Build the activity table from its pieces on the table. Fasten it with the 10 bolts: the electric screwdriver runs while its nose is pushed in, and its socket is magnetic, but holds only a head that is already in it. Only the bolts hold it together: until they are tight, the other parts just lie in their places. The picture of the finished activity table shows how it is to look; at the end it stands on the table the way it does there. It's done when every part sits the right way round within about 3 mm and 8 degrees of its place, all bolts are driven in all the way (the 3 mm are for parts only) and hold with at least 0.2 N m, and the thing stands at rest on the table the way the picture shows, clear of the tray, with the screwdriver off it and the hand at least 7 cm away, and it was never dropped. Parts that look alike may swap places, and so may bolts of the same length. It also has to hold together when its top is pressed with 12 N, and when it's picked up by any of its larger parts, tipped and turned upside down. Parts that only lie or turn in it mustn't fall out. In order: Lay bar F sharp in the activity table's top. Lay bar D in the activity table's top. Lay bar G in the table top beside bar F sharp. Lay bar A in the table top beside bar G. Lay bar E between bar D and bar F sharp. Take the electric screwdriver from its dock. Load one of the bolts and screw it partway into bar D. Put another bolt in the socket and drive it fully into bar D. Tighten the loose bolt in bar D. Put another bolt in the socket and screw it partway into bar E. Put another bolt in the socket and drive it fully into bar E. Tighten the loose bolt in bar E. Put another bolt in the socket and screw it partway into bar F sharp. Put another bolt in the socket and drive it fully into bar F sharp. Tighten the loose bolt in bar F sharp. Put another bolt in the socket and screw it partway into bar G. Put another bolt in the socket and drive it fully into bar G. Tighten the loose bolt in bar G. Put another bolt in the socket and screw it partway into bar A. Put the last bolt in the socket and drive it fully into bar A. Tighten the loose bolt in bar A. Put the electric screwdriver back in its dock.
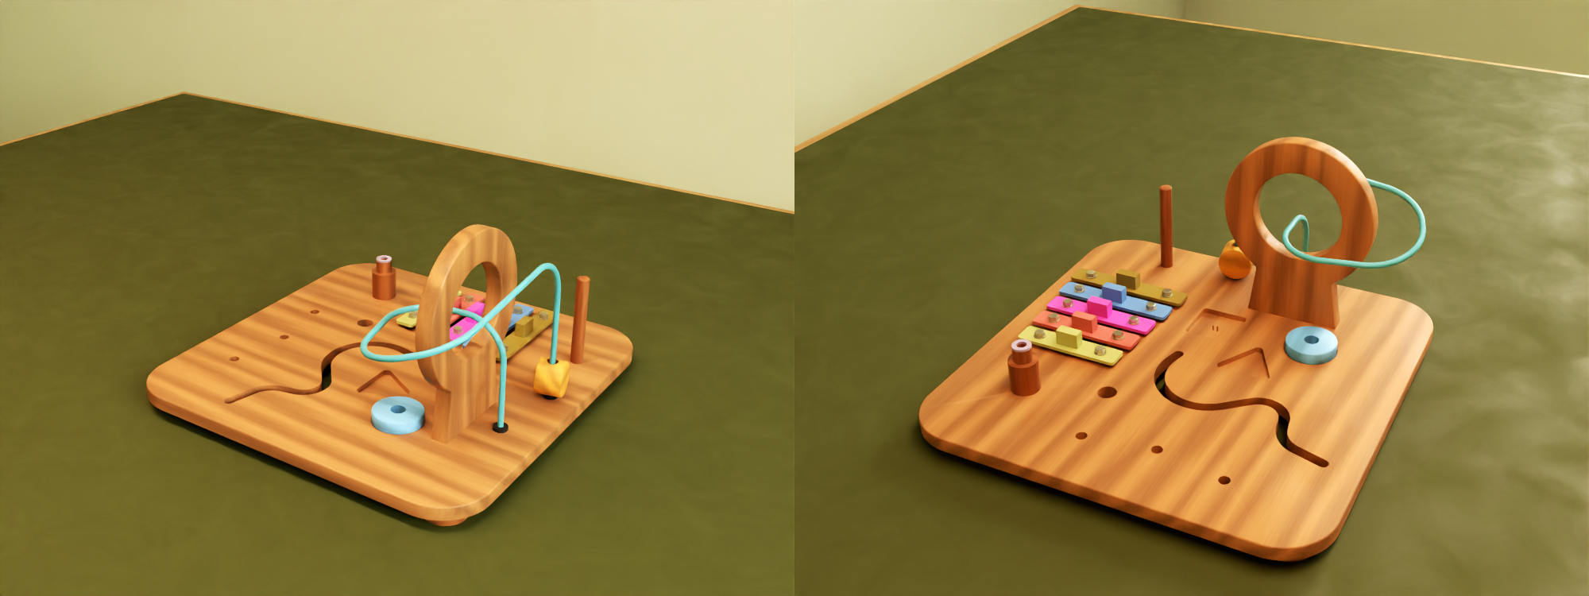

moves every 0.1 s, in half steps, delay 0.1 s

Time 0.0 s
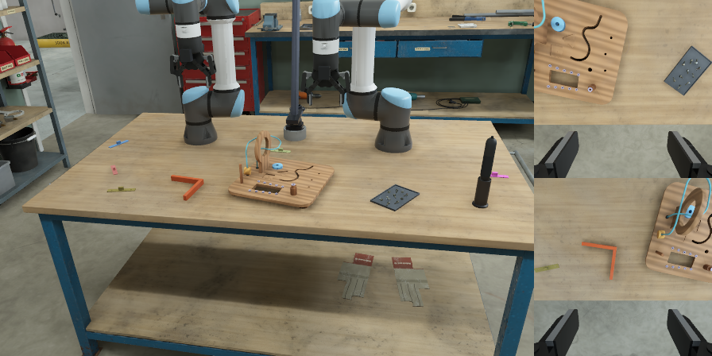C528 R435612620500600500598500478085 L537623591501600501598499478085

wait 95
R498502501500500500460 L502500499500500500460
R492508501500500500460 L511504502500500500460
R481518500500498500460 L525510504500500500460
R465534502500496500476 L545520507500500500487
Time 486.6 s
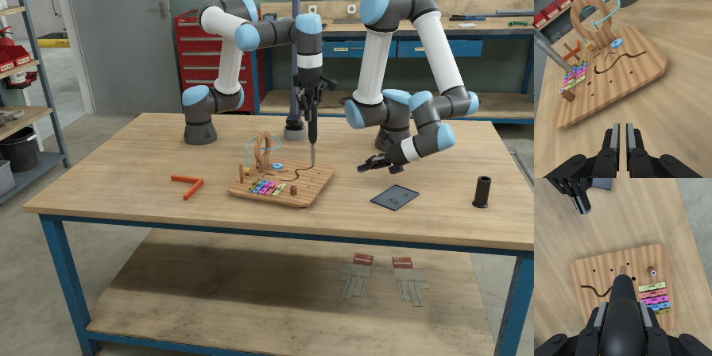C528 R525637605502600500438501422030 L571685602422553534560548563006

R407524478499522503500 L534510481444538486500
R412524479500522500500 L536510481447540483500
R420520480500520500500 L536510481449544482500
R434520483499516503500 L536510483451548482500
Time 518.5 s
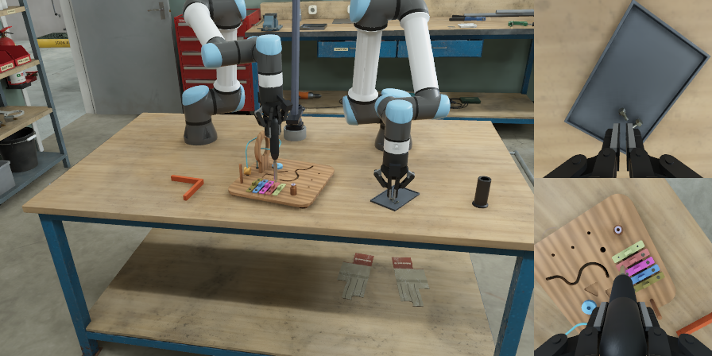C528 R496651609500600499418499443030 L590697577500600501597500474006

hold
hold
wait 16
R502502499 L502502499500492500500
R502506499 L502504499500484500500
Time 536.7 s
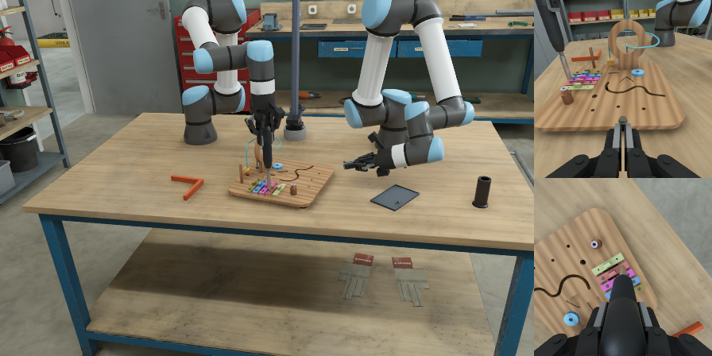C528 R490652596501600498417500444030 L557683608411527537540503592002

L478494514512498509500
L483494511506498504500
L488496507
hold
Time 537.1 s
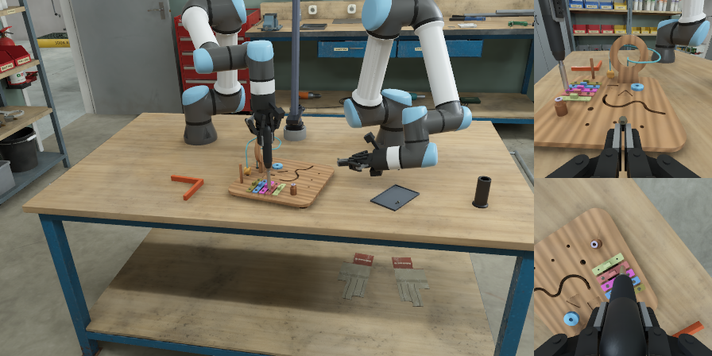C528 R490652596501600498417500444030 L553682610410521538539499592002

L498500501
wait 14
R500500500
R501504502
R501506502
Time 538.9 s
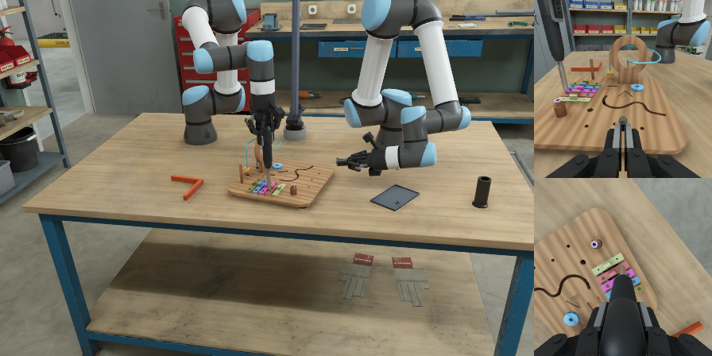C528 R490652596501600498417500444030 L553682610410522538539499592002

R500506500
R500504500
R500502500
R502502499
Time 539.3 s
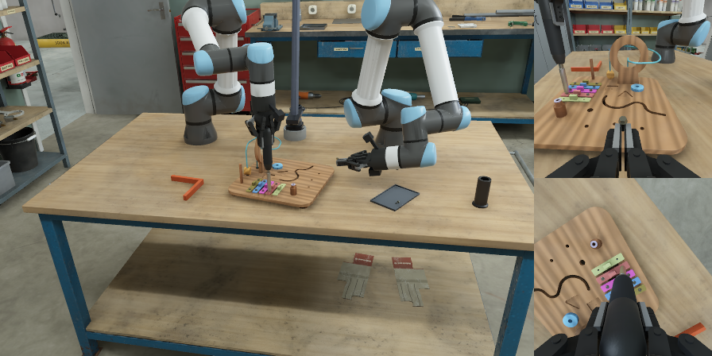C528 R490654597501600498417500444030 L553682610410522538539499592002

R500502500
hold
hold
hold
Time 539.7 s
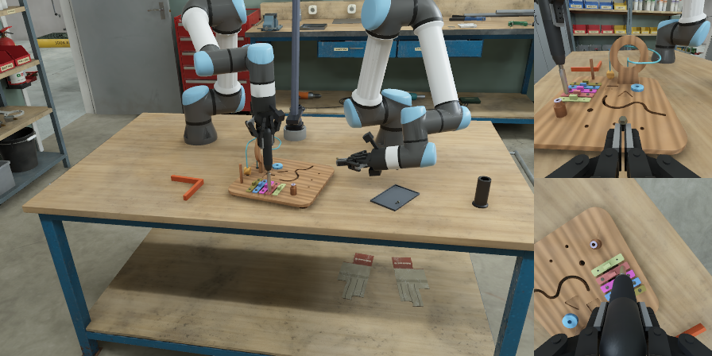C528 R490654597501600498417499444030 L553682610410521538539499592002

hold
hold
hold
R500496500
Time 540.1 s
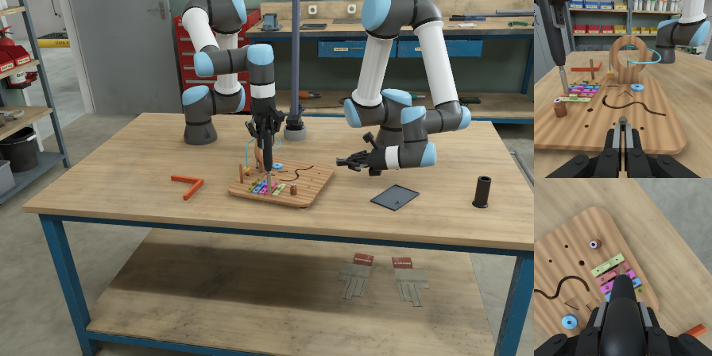C528 R490655597501600498417499444030 L553682610410521538539499592002

R500500500
R500502500
R500504500
R500506500
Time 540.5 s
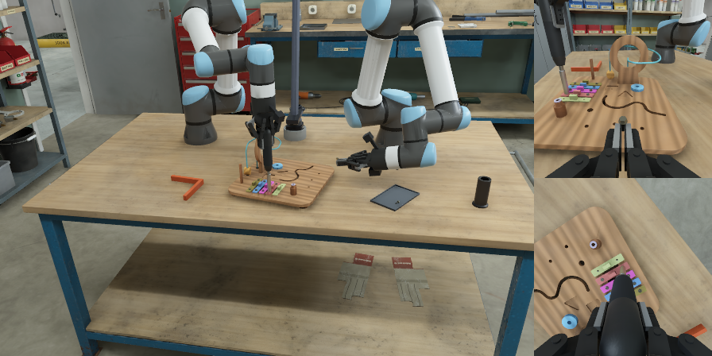C528 R490655597501600498417499444030 L553682610410522538539499592002

hold
R500508500
hold
hold
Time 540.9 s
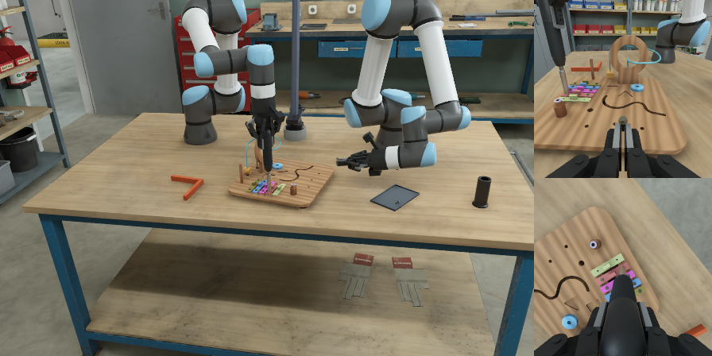C528 R490655596501600498417500444030 L553682610410522538539499592002

hold
R500508500
hold
hold
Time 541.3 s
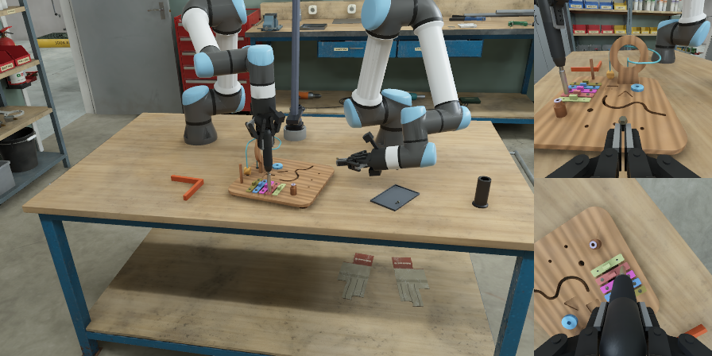C528 R490655596501600498417500444030 L553682610410522538539499592002

R498508501
hold
R500508500
hold
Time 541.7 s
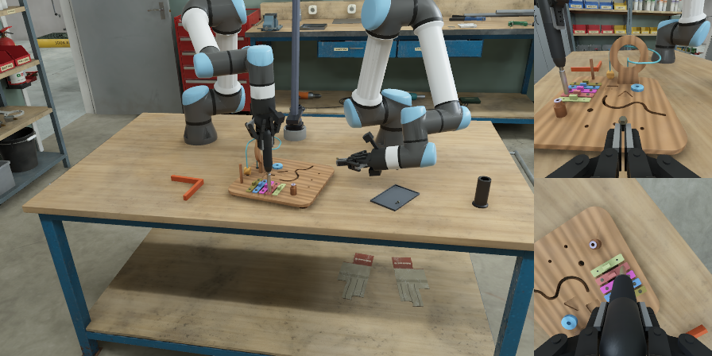C528 R490655596501600498417500444030 L553682610410521538539499592002

R501508502
hold
R500508500
hold
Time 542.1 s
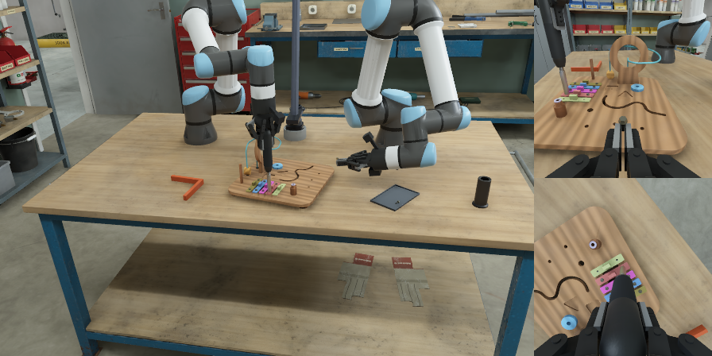C528 R490656597501600498417499444030 L553682610410521538539499592002

hold
R501508502
hold
hold
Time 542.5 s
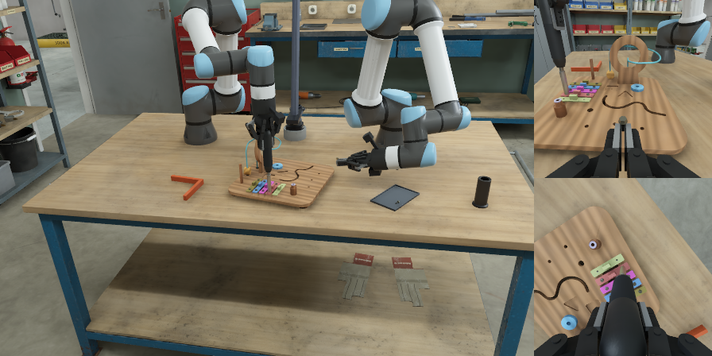C528 R490656596501600498417500444030 L553682610410522538539499592002

hold
hold
hold
hold
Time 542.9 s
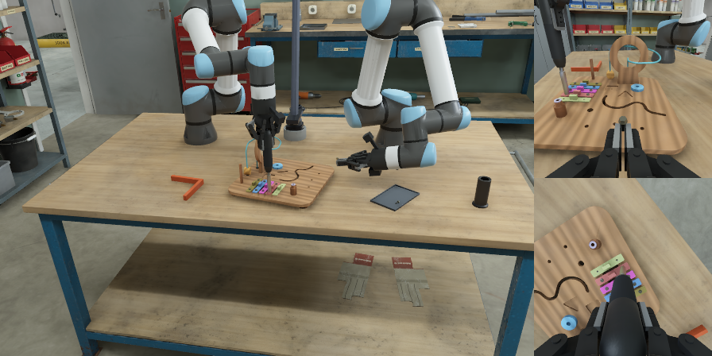C528 R490656597501600498417499444030 L553682610410522538539499592002

hold
hold
hold
R500508500
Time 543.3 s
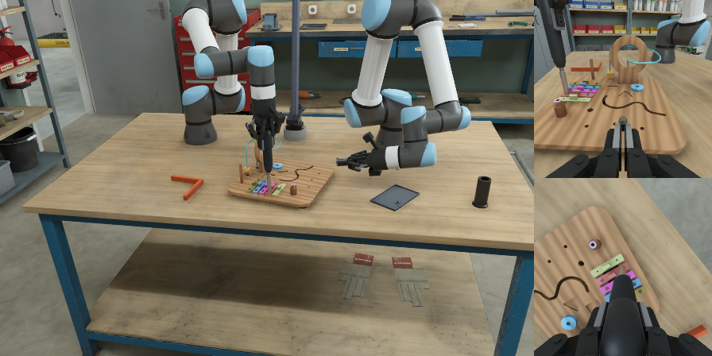C528 R490656596501600498417499444030 L553682610410522538539499592002

hold
hold
hold
hold
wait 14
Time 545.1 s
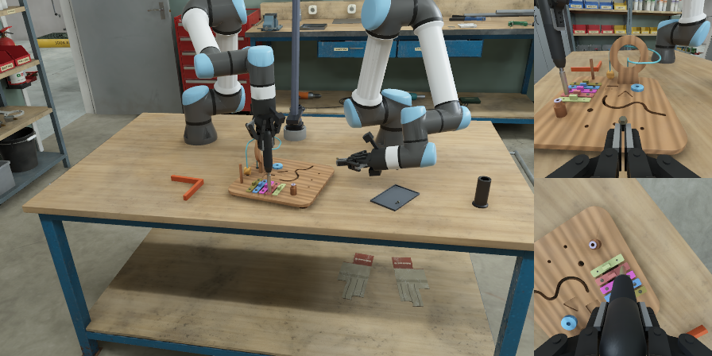C528 R490656596501600498417499444030 L553682610410522538539499592002

hold
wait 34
R500502500
R500496500
R501492502
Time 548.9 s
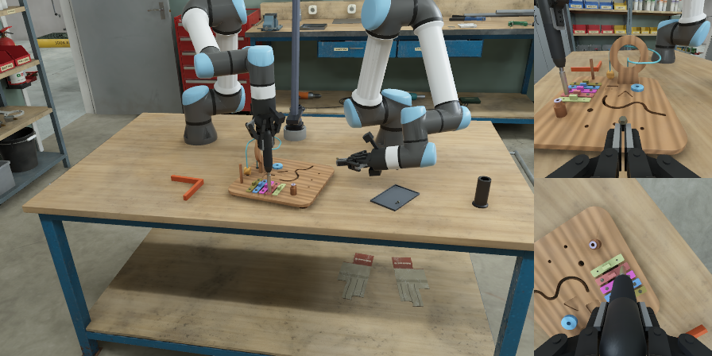C528 R490655596501600498417500444030 L553682610410521538539499592002

R501486502
R500476500
R507468502500494500500
R518466504500486500500
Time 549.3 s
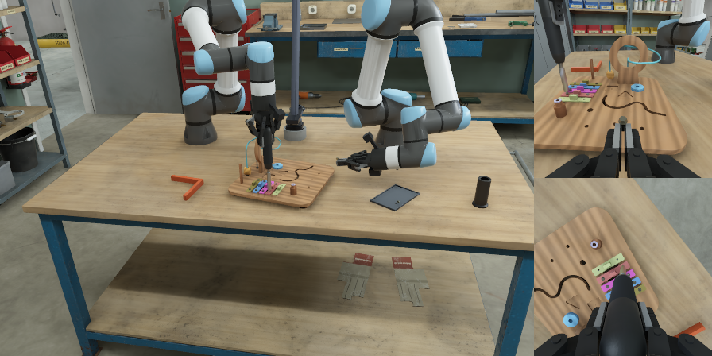C528 R491652597501600498418499442030 L553682610410521538539499592002

R534460507500474500500
R550458509500460500500
R565456515501448502500
R574454516501442502500
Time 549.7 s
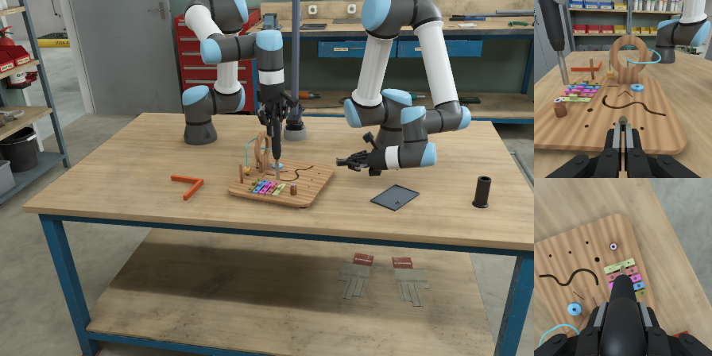C528 R499644598501600498434499425030 L553682610410522538539499592002

R579452518502438499500
R579454518502436499500
R579456518502436499500
R581462519501436497500
